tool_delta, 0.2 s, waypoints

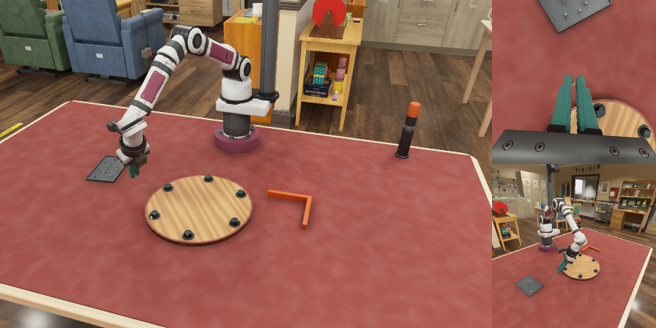R -324 645 950, -21 88 43, 71 -17 69, 6. Camera 724, 1 54 84, 100 -1 0

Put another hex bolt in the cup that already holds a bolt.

R473491485507485488494
